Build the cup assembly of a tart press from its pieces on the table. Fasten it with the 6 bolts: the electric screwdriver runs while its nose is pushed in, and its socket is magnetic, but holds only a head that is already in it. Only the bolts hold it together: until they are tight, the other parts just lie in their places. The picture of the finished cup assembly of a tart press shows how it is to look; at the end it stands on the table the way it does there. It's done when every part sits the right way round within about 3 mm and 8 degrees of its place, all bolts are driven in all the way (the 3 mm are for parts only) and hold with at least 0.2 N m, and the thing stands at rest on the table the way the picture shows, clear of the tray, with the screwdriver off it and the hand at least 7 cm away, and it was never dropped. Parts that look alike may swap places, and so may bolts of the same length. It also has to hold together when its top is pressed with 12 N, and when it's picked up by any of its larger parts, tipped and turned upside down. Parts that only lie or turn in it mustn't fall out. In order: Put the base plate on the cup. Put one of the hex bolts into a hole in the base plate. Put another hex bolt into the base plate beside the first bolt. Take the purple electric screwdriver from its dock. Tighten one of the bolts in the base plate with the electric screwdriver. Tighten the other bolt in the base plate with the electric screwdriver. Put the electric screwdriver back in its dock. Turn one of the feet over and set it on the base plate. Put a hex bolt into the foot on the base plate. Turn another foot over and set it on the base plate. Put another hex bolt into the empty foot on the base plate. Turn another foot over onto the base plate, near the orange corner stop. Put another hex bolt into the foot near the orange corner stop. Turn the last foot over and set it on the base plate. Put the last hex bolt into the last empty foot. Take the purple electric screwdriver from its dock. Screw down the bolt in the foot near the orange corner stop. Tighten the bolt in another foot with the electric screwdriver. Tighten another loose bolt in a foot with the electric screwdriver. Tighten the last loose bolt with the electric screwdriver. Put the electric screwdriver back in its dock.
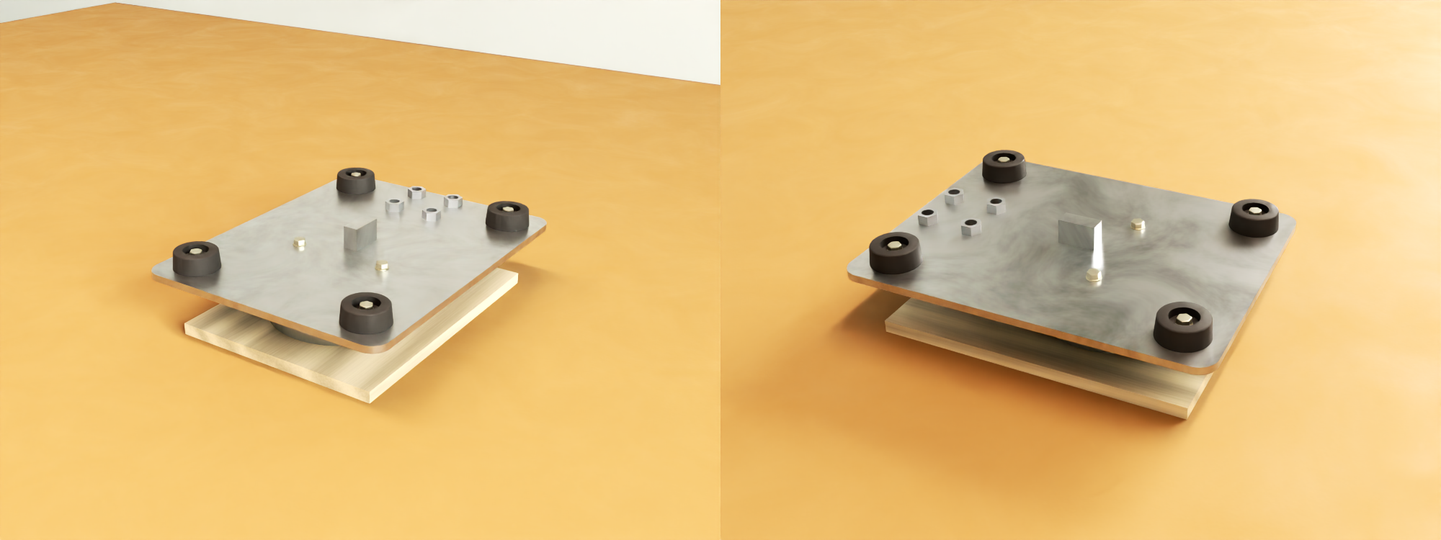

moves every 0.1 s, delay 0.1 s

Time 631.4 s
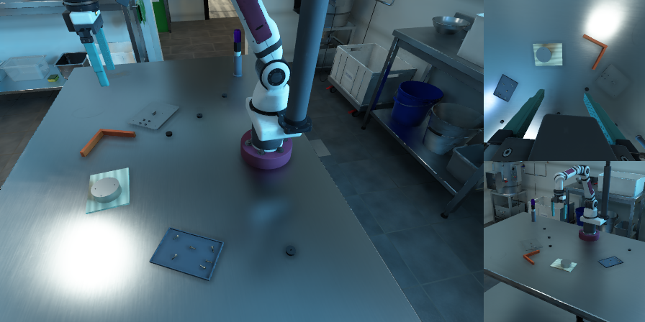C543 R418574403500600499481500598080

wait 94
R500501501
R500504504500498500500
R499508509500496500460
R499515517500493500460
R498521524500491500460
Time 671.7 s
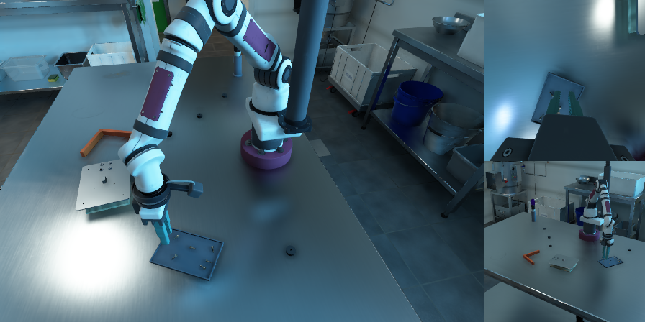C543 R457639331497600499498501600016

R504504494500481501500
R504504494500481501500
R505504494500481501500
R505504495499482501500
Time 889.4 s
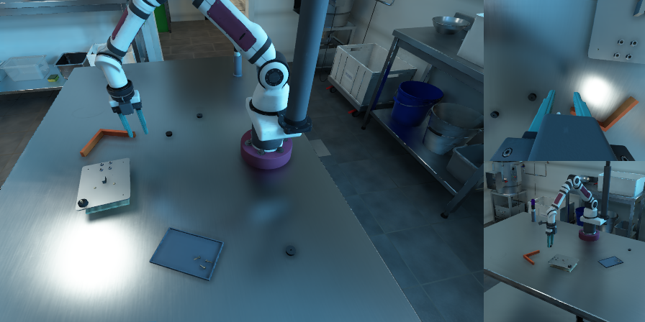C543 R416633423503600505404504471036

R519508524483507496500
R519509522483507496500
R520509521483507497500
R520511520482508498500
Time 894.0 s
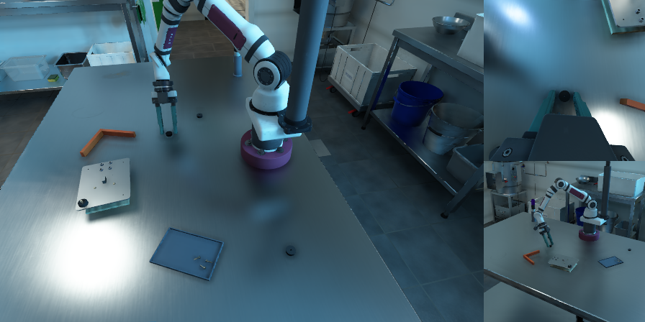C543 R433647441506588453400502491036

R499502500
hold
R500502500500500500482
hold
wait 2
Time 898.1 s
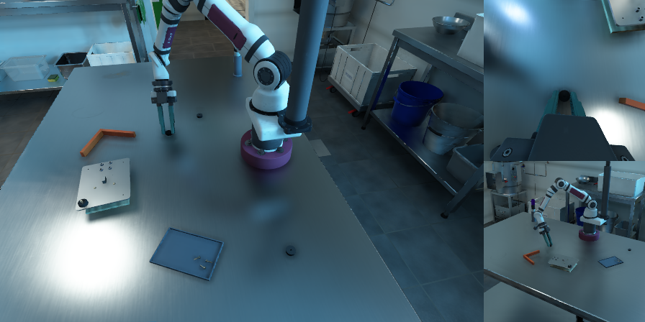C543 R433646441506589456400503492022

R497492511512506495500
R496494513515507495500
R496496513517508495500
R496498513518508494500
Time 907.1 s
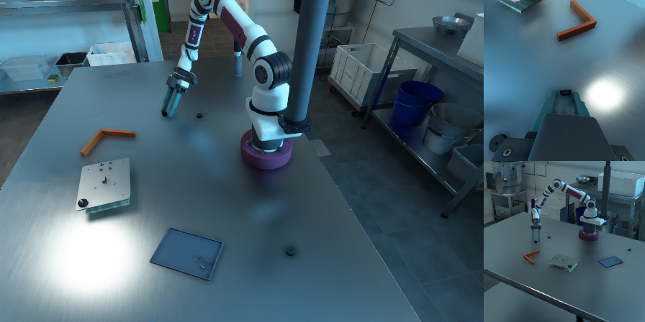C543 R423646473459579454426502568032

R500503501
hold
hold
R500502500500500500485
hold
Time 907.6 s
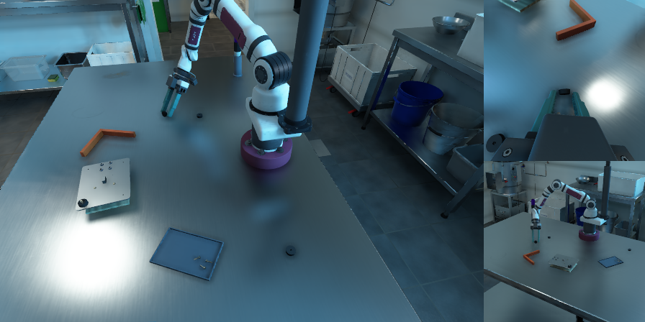C543 R423647473459579453426502567032

hold
hold
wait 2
R500502499500500500493
hold
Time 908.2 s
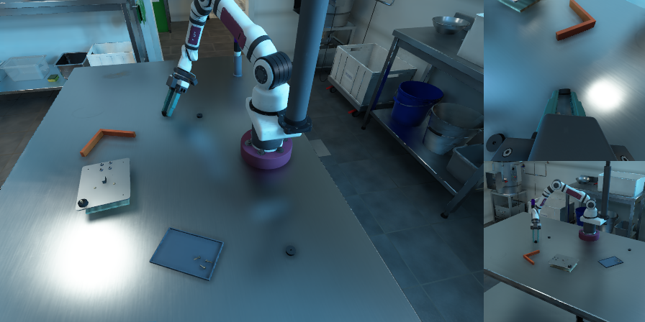C543 R423647473459578453426502568022

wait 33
R500501499
R500499499
R499496497499501499500
R498492495497504498500
R496490493495506496500
R494489489493509494500
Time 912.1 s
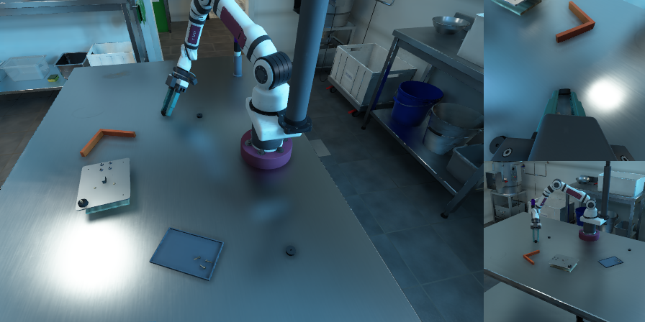C543 R423645472459578453428504569022

R492491485491511493500
R492493482490513492500
R492495481489513491504
R492495481489514491500
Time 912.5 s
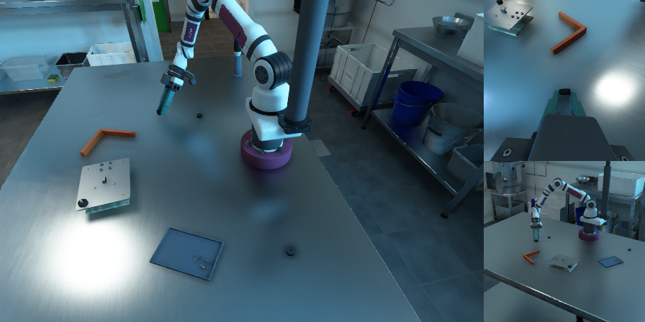C543 R420642467460577450441519578022

R491495481489514491500
R491495481489513490500
R491495481489513490500
R491495481490513490500
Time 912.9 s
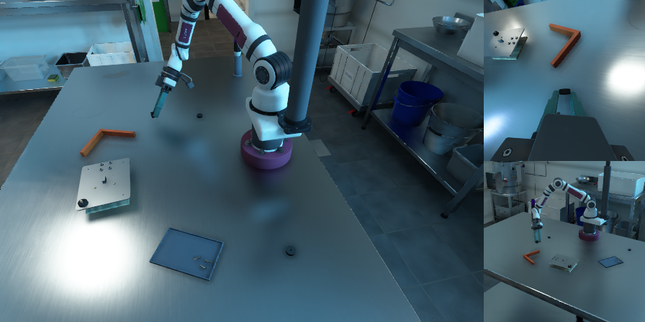C543 R416640459460575447461539584022

R491495481490513490500
R492496481489513490500
R492497481489513490500
R491496482489513490500
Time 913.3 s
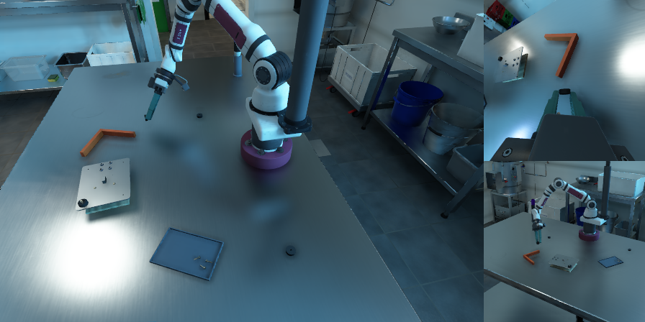C543 R413638451461573444484555582022

R491496483490512489500
R491496482490512489500
R491496481489512489500
R492496482489512489500
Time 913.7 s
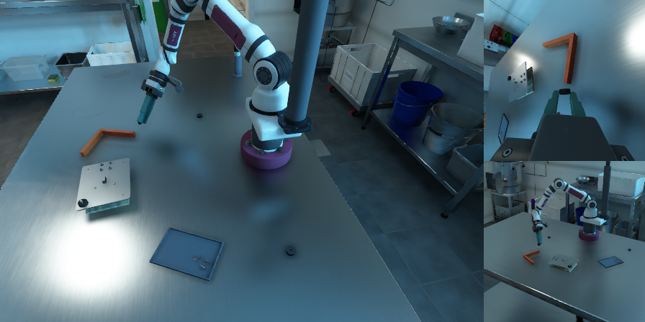C543 R409637443462571440508567574022

R492497482490512489500
R492497482490512489500
R492497481490512488500
R493498482490511488500
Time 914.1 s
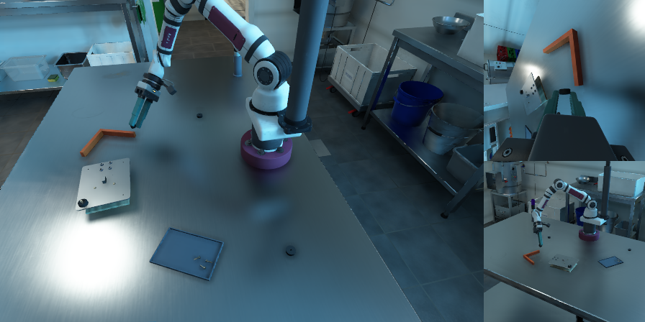C543 R406635435462568437532573560022

R493498482490511488500
R492498482490511487500
R492498481490511487500
R492498482490511487500
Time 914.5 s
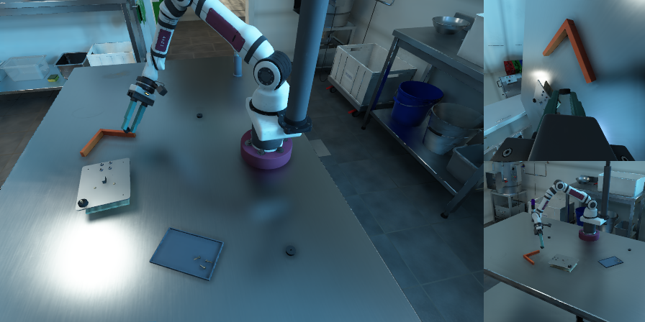C543 R403635428464566434554572543022

R492498482490511487500
R492498482490511487500
R491498482491511487500
R491498482491511487500
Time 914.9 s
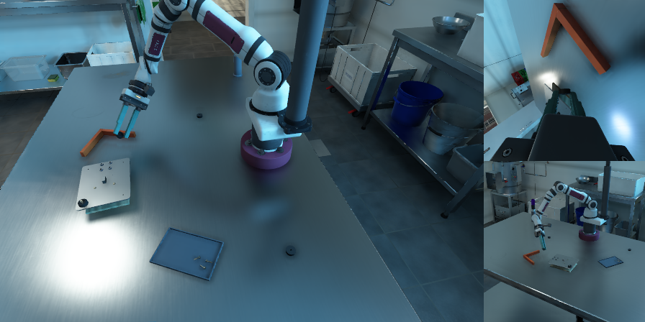C543 R400634420466563430573564523022

R492499481491510486500
R493500481491510486500
R493500482491510486500
R492499482491510486500
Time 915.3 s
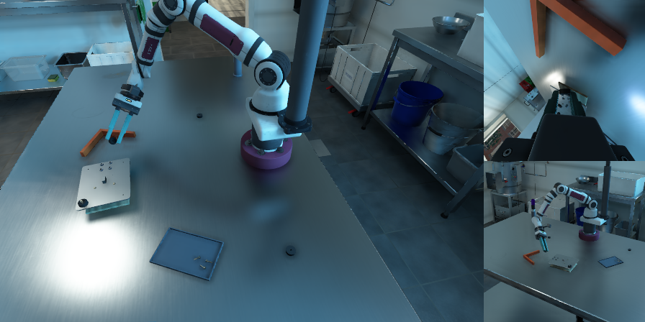C543 R396633412469561427587549504022

R492499482491510486500
R492500482491510486500
R492501482491509485500
R491501482492509485500
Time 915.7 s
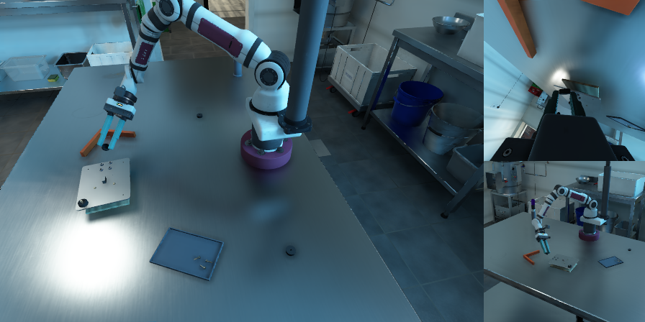C543 R393633404470558424594530486022

R491501483492509486500
R492501486493508487500
R494501488494506489500
R496500491496505493500
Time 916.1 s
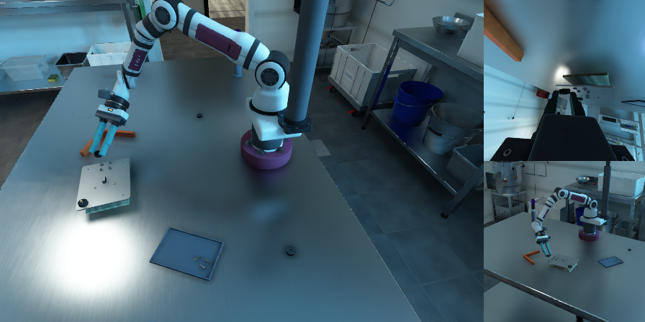C543 R390634397473556421596507472022

R498500495498503496500
R499500498
hold
hold
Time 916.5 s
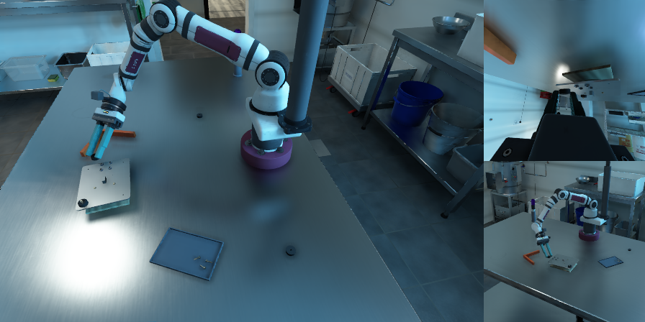C543 R389634395474555420595498468022

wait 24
R500500499
R499500497
R497500493
R496501489
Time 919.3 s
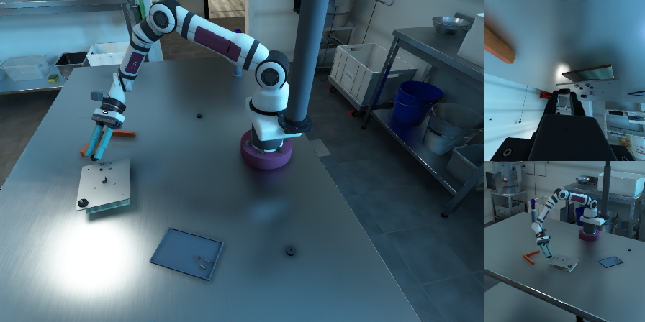C543 R388634394474555420595498468022

R495502486
R495504485
R495505487
R496505491
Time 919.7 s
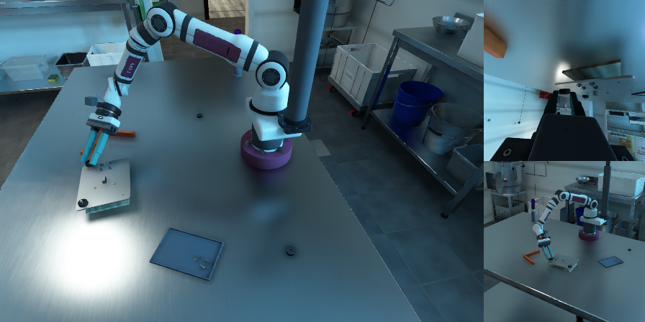C543 R386635388474555420595498468022

R498504494
R499504498
R500503500
R500503500
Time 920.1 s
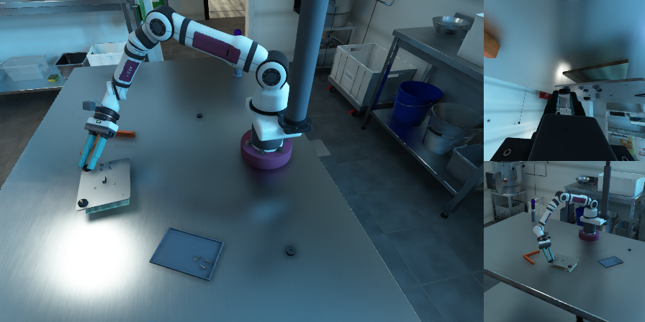C543 R386637386474555420595498468022

hold
hold
hold
hold
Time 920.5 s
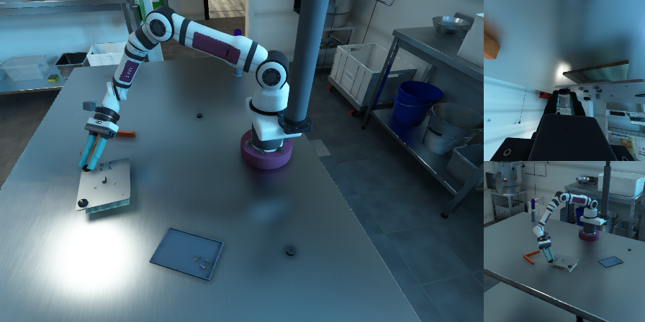C543 R386637386474554420595498468022

hold
hold
R500502500500500500514
R500502500500500500510
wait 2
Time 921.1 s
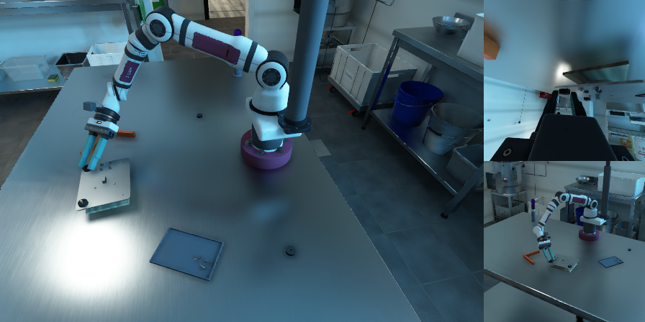C543 R386637386474554420595498468032

R500499500
R501496501
R501493503
R501489504
